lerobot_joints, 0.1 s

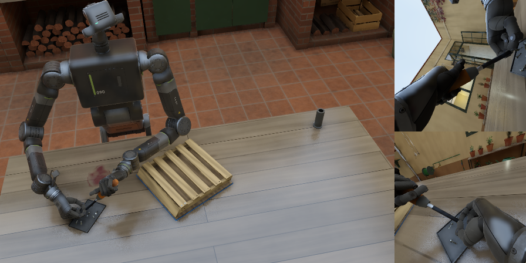R joints 3 34 -16 92 84 -38 7, 444 -173 29, 1 82 -57, 100 -1 0, 0, tips 17 41 106, 19 53 108, 7 45 63, -10 43 56, -22 42 51. L joints 17 13 -53 96 -74 -21 49, 496 -62 131, 93 -9 -36, -18 74 -65, 0, tips 65 -96 78, 21 -31 74, 6 -28 62, -11 -27 57, -28 -40 70. Torso joints 325. Base. Camera 1534 164 1415, -72 10 -68, 18 98 -4
{"right_j1.pos": 3.3, "right_j2.pos": 34.3, "right_j3.pos": -15.9, "right_j4.pos": 92.2, "right_j5.pos": 84.5, "right_j6.pos": -38.0, "right_j7.pos": 6.9, "right_grip.pos": 0, "right_thumb_x.pos": 17.5, "right_thumb_y.pos": 40.6, "right_thumb_z.pos": 106.0, "right_index_x.pos": 18.9, "right_index_y.pos": 53.2, "right_index_z.pos": 107.8, "right_middle_x.pos": 6.7, "right_middle_y.pos": 44.8, "right_middle_z.pos": 62.8, "right_ring_x.pos": -10.0, "right_ring_y.pos": 42.6, "right_ring_z.pos": 56.0, "right_little_x.pos": -22.0, "right_little_y.pos": 42.0, "right_little_z.pos": 51.0, "left_j1.pos": 16.6, "left_j2.pos": 13.0, "left_j3.pos": -52.5, "left_j4.pos": 95.8, "left_j5.pos": -73.6, "left_j6.pos": -21.2, "left_j7.pos": 49.2, "left_grip.pos": 0, "left_thumb_x.pos": 65.3, "left_thumb_y.pos": -96.0, "left_thumb_z.pos": 78.3, "left_index_x.pos": 20.9, "left_index_y.pos": -30.7, "left_index_z.pos": 74.0, "left_middle_x.pos": 5.7, "left_middle_y.pos": -28.2, "left_middle_z.pos": 62.3, "left_ring_x.pos": -11.3, "left_ring_y.pos": -27.2, "left_ring_z.pos": 57.0, "left_little_x.pos": -27.9, "left_little_y.pos": -40.5, "left_little_z.pos": 70.3, "t1.pos": 324.5, "forward.pos": 0.0, "left.pos": 0.0, "turn_left.pos": 0.0}

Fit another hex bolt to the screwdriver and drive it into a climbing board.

{"right_j1.pos": 3.3, "right_j2.pos": 34.3, "right_j3.pos": -16.0, "right_j4.pos": 92.3, "right_j5.pos": 84.2, "right_j6.pos": -37.9, "right_j7.pos": 7.0, "right_grip.pos": 0, "right_thumb_x.pos": 18.8, "right_thumb_y.pos": 46.7, "right_thumb_z.pos": 102.4, "right_index_x.pos": 19.8, "right_index_y.pos": 47.5, "right_index_z.pos": 104.4, "right_middle_x.pos": 6.6, "right_middle_y.pos": 44.9, "right_middle_z.pos": 63.1, "right_ring_x.pos": -10.1, "right_ring_y.pos": 42.8, "right_ring_z.pos": 55.7, "right_little_x.pos": -21.5, "right_little_y.pos": 41.8, "right_little_z.pos": 51.5, "left_j1.pos": 17.1, "left_j2.pos": 11.5, "left_j3.pos": -54.4, "left_j4.pos": 98.6, "left_j5.pos": -56.8, "left_j6.pos": -32.1, "left_j7.pos": 34.3, "left_grip.pos": 0, "left_thumb_x.pos": 64.3, "left_thumb_y.pos": -95.4, "left_thumb_z.pos": 80.1, "left_index_x.pos": 21.1, "left_index_y.pos": -30.3, "left_index_z.pos": 70.0, "left_middle_x.pos": 5.6, "left_middle_y.pos": -30.7, "left_middle_z.pos": 58.9, "left_ring_x.pos": -11.7, "left_ring_y.pos": -29.3, "left_ring_z.pos": 53.3, "left_little_x.pos": -28.0, "left_little_y.pos": -41.5, "left_little_z.pos": 69.3, "t1.pos": 324.6, "forward.pos": 0.0, "left.pos": 0.0, "turn_left.pos": 0.0}
